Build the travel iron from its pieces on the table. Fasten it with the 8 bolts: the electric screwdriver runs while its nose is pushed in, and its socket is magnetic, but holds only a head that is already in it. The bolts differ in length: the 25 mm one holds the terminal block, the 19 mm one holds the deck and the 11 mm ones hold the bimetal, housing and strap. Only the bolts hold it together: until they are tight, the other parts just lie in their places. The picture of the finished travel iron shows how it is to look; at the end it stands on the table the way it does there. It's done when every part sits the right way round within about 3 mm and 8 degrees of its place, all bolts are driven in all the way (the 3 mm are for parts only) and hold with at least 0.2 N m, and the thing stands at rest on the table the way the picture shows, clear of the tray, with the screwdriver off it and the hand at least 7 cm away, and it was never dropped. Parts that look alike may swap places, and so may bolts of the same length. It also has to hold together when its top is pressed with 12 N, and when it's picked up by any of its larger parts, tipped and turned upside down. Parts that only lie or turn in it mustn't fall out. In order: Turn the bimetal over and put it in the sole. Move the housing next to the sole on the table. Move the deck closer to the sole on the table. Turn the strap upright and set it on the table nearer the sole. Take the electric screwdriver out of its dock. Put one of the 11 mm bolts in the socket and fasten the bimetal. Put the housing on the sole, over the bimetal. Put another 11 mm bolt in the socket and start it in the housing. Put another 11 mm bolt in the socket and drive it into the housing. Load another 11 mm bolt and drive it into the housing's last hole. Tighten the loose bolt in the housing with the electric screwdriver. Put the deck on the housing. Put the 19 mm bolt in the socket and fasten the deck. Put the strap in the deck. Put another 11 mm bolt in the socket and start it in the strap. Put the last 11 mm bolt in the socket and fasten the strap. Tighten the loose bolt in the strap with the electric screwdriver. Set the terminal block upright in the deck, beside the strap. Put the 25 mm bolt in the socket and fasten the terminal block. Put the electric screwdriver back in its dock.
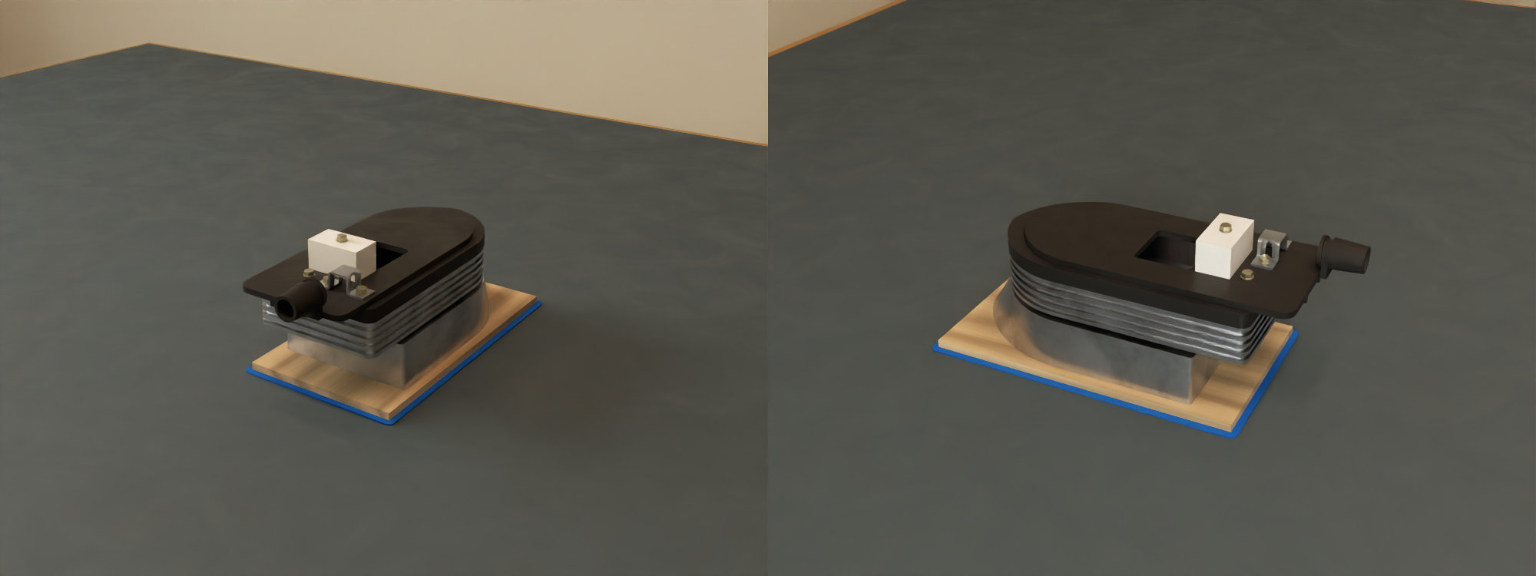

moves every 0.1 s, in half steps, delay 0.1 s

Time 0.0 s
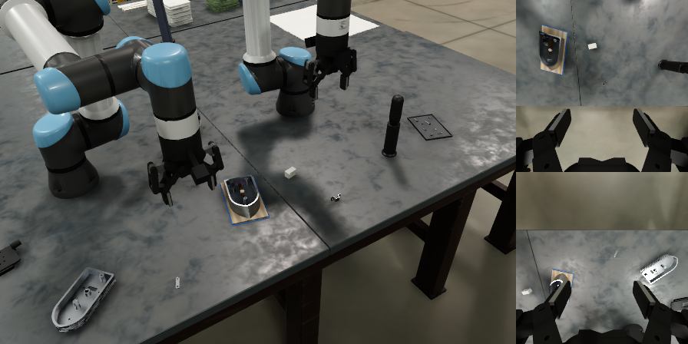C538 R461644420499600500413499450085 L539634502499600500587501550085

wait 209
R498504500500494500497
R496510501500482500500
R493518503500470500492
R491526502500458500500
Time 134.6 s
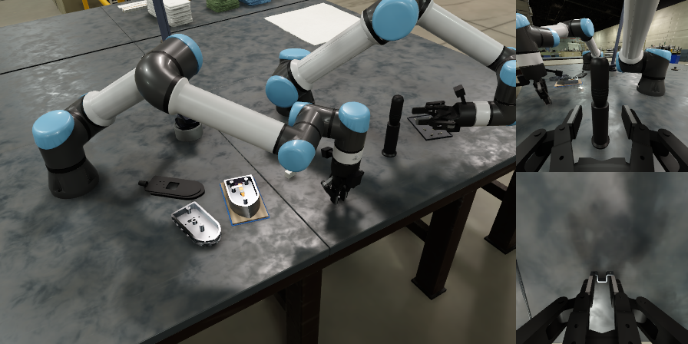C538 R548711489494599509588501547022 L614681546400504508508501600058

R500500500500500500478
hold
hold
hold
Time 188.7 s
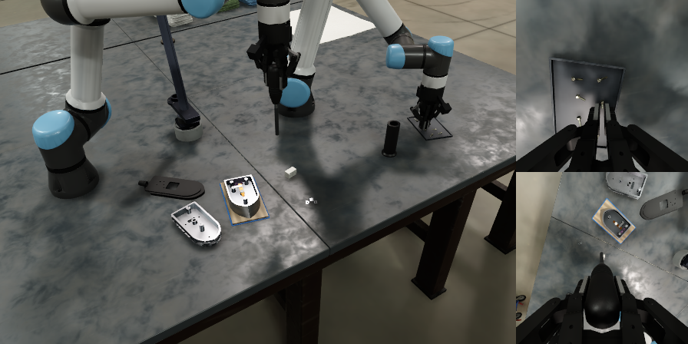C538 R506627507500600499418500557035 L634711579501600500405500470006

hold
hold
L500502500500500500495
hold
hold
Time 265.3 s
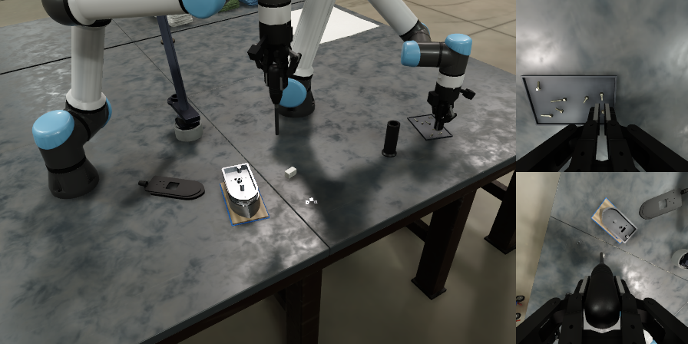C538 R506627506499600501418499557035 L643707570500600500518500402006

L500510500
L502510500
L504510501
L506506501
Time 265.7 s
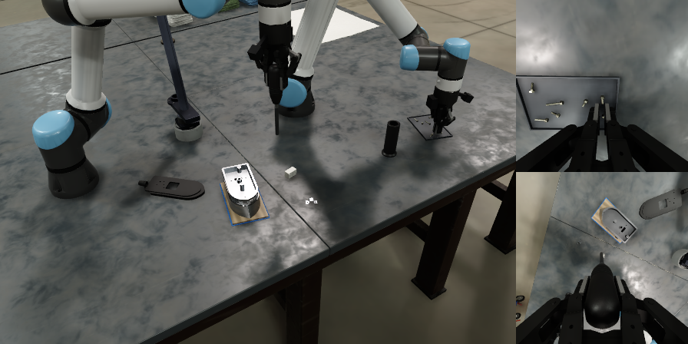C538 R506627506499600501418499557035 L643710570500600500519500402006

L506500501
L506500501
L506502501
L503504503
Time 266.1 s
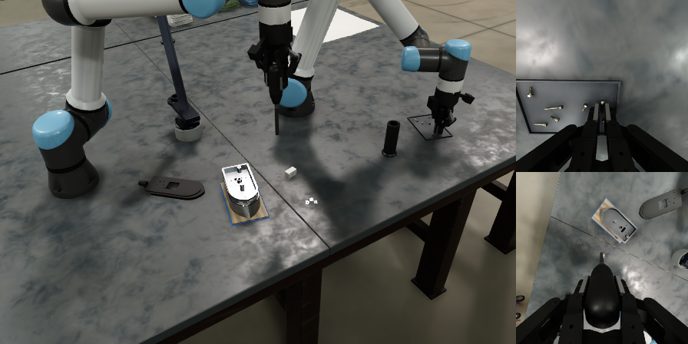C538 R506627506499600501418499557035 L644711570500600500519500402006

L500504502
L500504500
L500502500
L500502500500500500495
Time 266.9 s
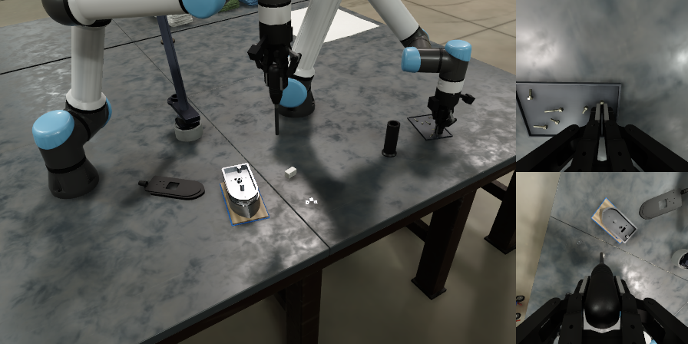C538 R506627506499600501418499557035 L644711570500600500519500402002

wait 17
L500488500
L498468502
L496446501500498502500
L492434498501494504500
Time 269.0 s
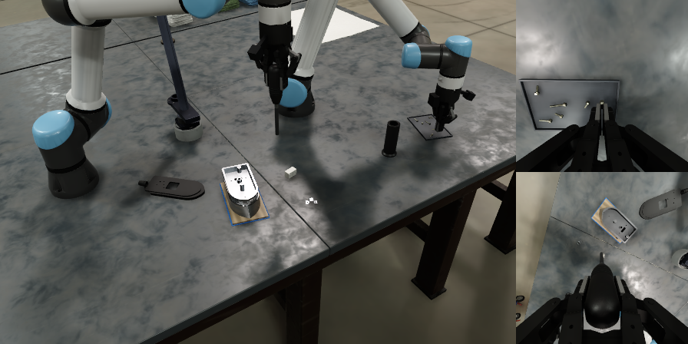C538 R506627506499600501418499557035 L644706570500600500519500402002

L482424490503486507500
L468418478502478511500
L453418473503470515500
L445422471506464520500
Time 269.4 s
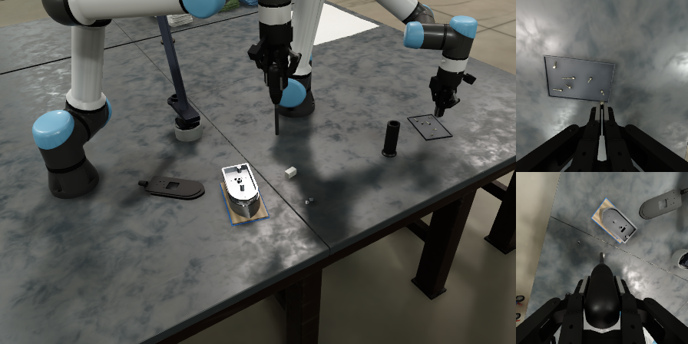C538 R506627506499600501418499557035 L637688567493600500535503406002

L435432469507458522500
L423444467509454525500
L420460464512452527500
L421476460514450528500
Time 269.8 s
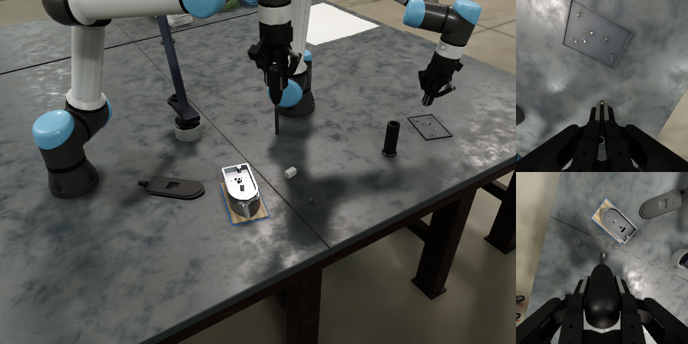C538 R506627506499600501418499557035 L624676561479598502559514421002

L421492458517450526500
L423498458519452525500
L424500456521454525500
L424502454525452526500
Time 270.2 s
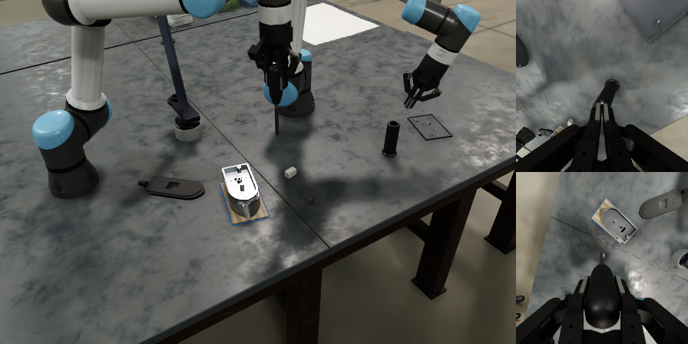C538 R506627506499600501418499557035 L607674552461592503579536450002

L422502456527454526500
L417500457527456525500
L415498458530456523500
L416498463532458523500
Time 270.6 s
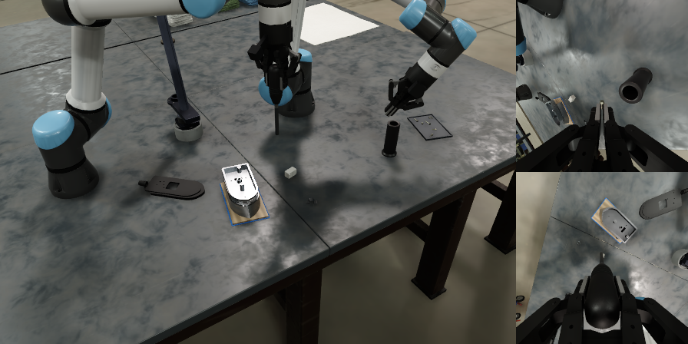C538 R506627506499600501418499557035 L589674542444583505582556488002

L420500464534460524500
L420502462536460524500
L419502459538460525500
L419500459540464523500
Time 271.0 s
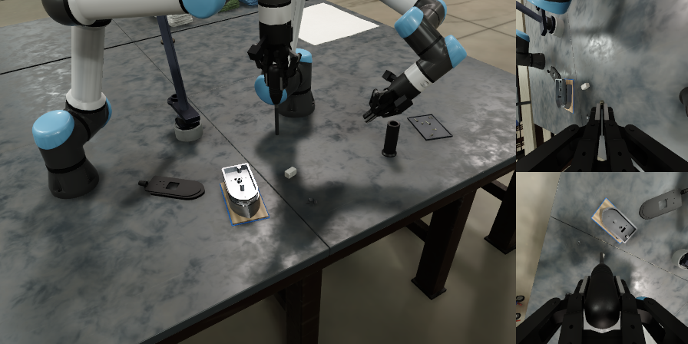C538 R506627506499600501418499557035 L572674534429570506569567528002

L419498457542466524500
L419496457542468524500
L421496458544468524500
L421498460546470523500
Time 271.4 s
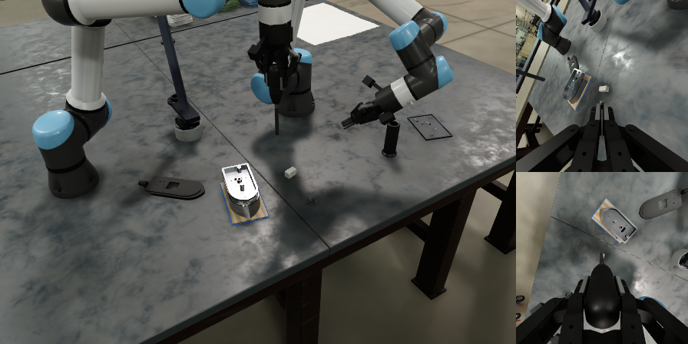C538 R506627506499600501418499557035 L554673525417555508547562563002

L421500460546474523500
L421502458548476523500
L421514458549478521500
L419530459551480522500
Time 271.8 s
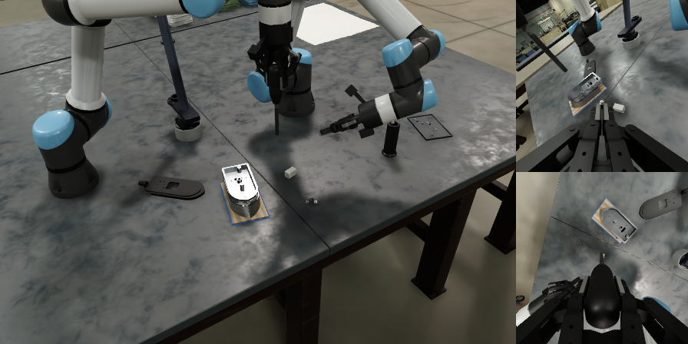C538 R506627506499600501418499557035 L537673516408539508524539589002

R500508500 L422546462549482521500
R500522502 L427558467545486520500
R498532502 L433552477535490516500
R498532500 L435536488523492509500
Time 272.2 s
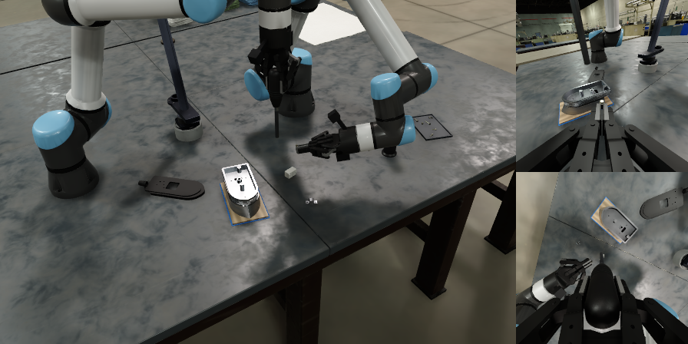C538 R506631507499600501418498557035 L521683509403521509511508599002

R498532498 L446518496512496503500
R500532500 L457506501504498501500
R502532500 L471500502
R500528500
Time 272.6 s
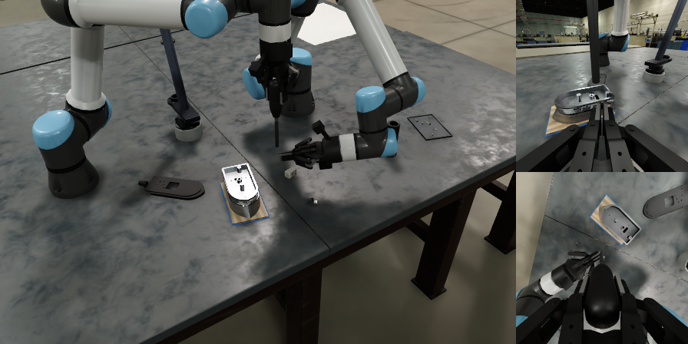C538 R506638506499600501418498557035 L510687508402518508508501600002

R500518500
R500506500
hold
hold
hold
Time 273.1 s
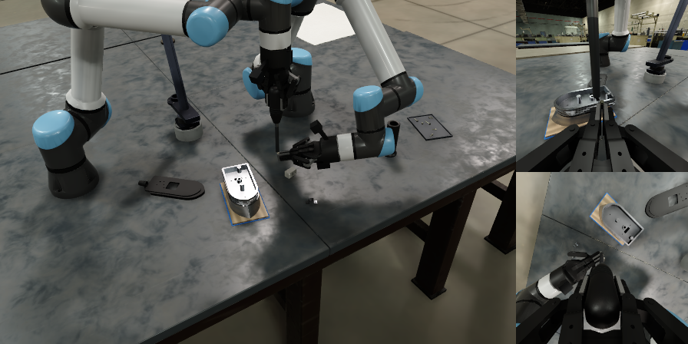C538 R506642506499600501418499557035 L509686508402518508508501600002

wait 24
R500500500
R501504506
R503508513
R504508511
R501506504
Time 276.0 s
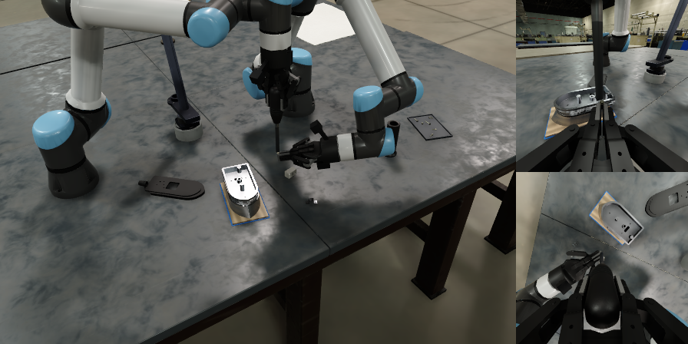C538 R506643508499600501418499557035 L509686508402518508508501600002

R500504502
R500502502
R497502503
R495502503
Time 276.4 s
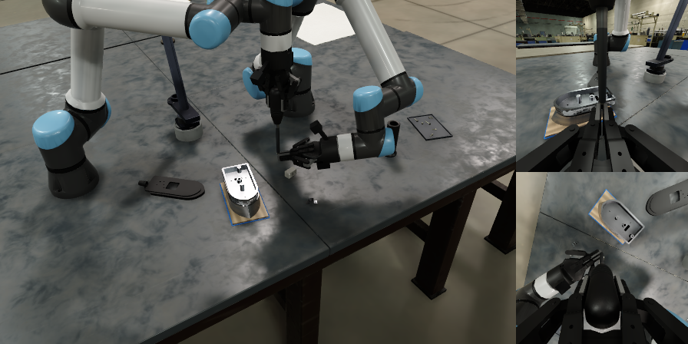C538 R506644508499600500418499557035 L509687508402518508508501600002

R496502499
R497500497
R499500496
R501500496
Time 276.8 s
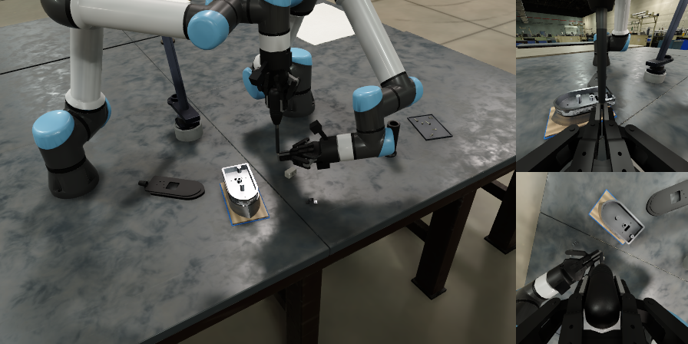C538 R506644508500600500418500557035 L509687508402518508508501600002

R503500497
R502500498
R504500501500492500500
R505500503500480500500
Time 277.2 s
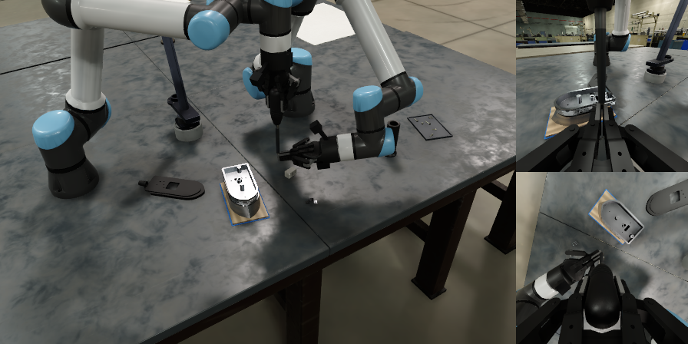C538 R506644508499600501418499557035 L509687508402518508508501600002

R503500505500462500500
R501500504500446498500
R498500502502438498500
R498500500502436498500
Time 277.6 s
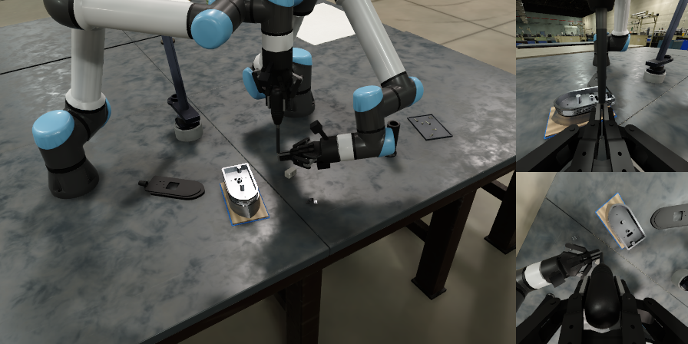C538 R507644508498600500406498533035 L509687508402518508508501600002

R500500500502436498500
R500500500502436500500
R500500500500436500500
R500498500500438500500
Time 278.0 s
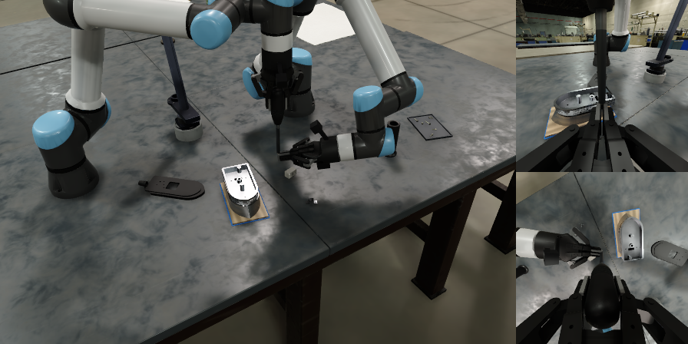C538 R507644508498600500401498484035 L509687508402518508508501600002

R500498500502436500500
R500498500502438500500
R500498500500444500500
R500498500500452500500
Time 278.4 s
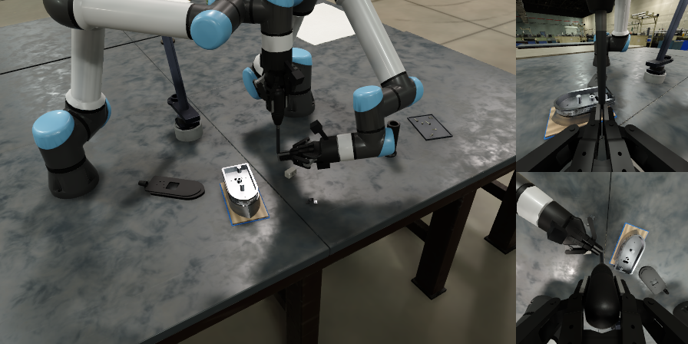C538 R506644508498600500420498440035 L509686508402518508508501600002

R500498500500480500500
R500500500500508500500
R500500500500514500500
R500498500
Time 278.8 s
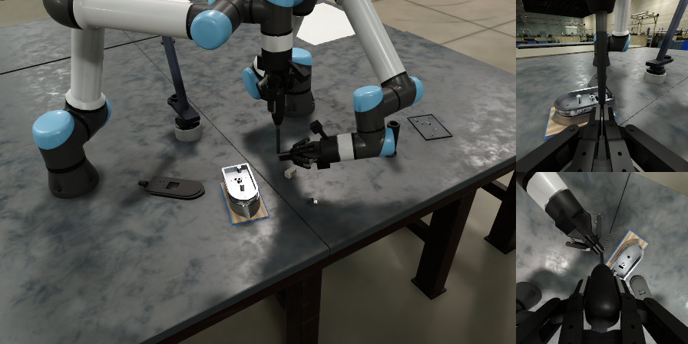C538 R507644508498600499431498427035 L509687508402518508508501600002

hold
hold
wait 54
L500500500500500500514
L500500500500500500510
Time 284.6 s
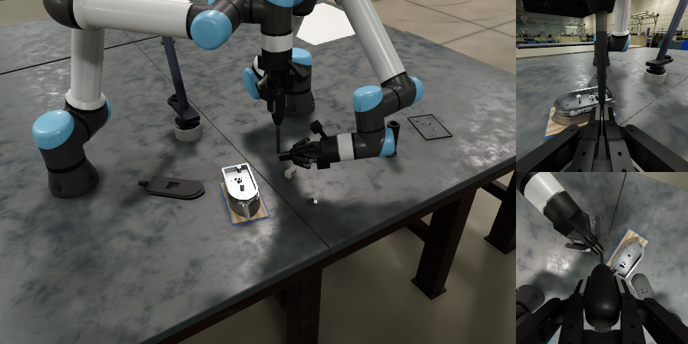C538 R507644508498600499429498429035 L509686508402518508508501600002

hold
hold
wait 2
R500496500 L502500500
R500484498 L519500498
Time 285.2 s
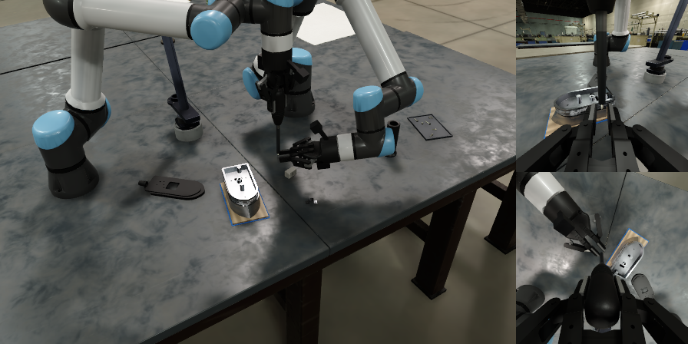C538 R507644508498600499429498429035 L509687508402518508508501600016

R497470495 L542498497
R481476485 L556490498504500499500
R465492472 L561482501507498495500
R451508454 L561468512517496489500
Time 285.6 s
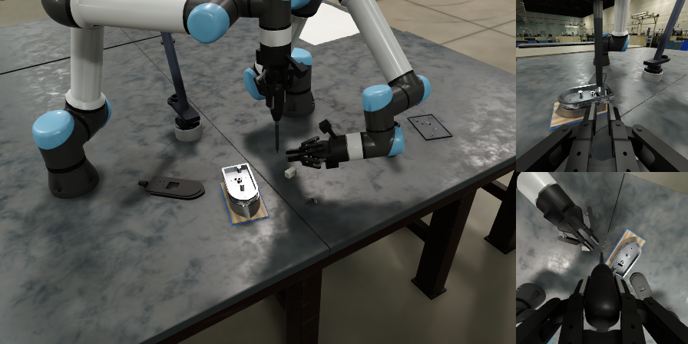C538 R504640506498600499429498429035 L519685508402519508508499600016

R441514444 L562454526531494482500
R434518438 L566448535540490476500
R432522440 L571452538545486473500
R441528450 L571466538545484471500
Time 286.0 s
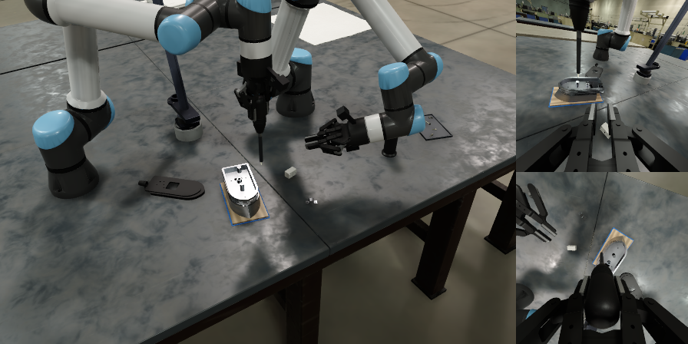C538 R492644495499600500429499429035 L531677513404529507501479598016

R455534463 L571480540545482471500
R473542475 L572492545545480471500
R490546488 L573498547545476471500
R498544498 L576500546543474471500
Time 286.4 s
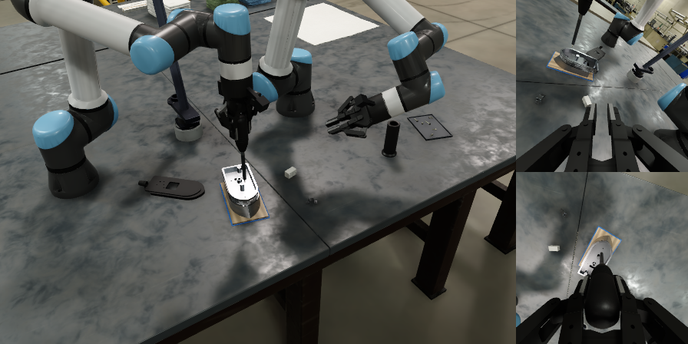C538 R482652486499600500429499429035 L547671522411546506479449583016

R500536502 L576500546543472471500
R500518502 L572502545541472470500
L572502545540470470500
L574502543538466469500
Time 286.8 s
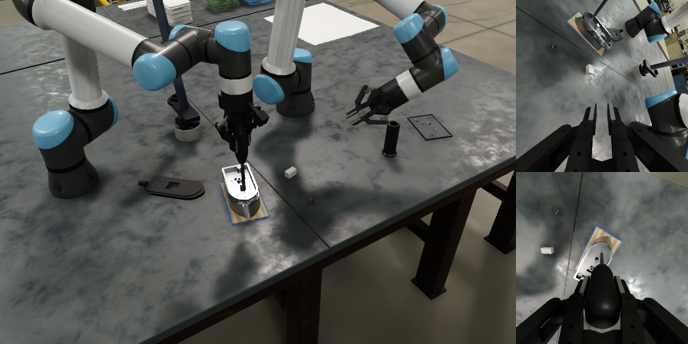C538 R482660486498600500429498429035 L564671532421561506452433556016

L575504541536464469500
L574506543533462471500
L574506545533460471500
L572504545531458470500
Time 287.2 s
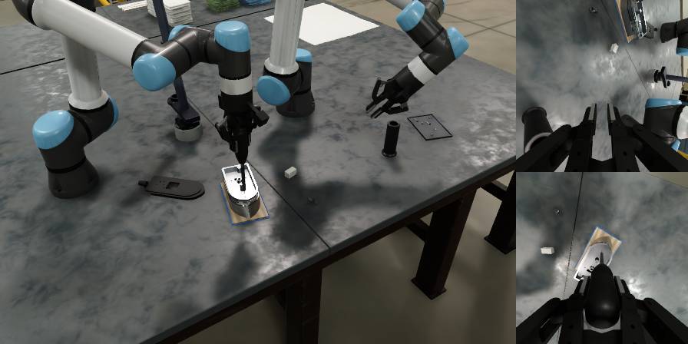C538 R482660486498600500429498429035 L580672542435576504427435521016

L570500544529458472500
L570500544527456471500
L570502544525456471500
L574502545521454470500
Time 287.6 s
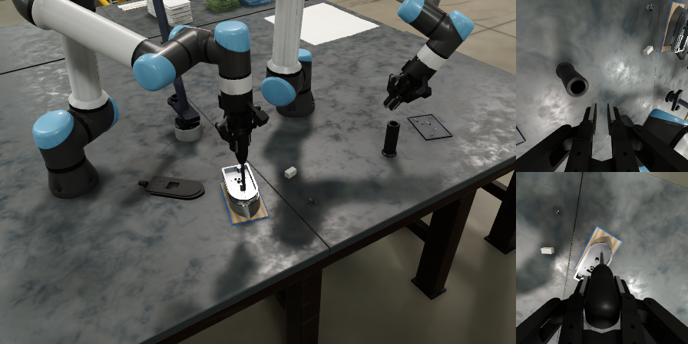C538 R482660486498600500429498429035 L595672552450587503415451481016

L578500544519452471500
L577502542516452473500
L577506542517450471500
L576518544512450472500
